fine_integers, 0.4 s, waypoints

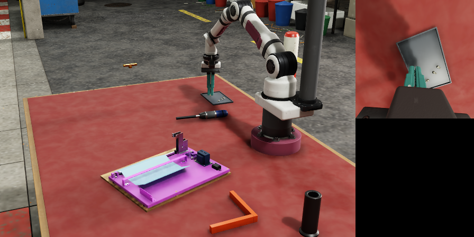R 22 -510 792, 0 -2 -100, -89 46 0, 2. Camera 795 1218 1456, -31 -87 -38, -94 34 -2
2191,-50954,79226,16331,-26692,175,188

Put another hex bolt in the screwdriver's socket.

8446,-47776,82145,21340,-22647,1050,0
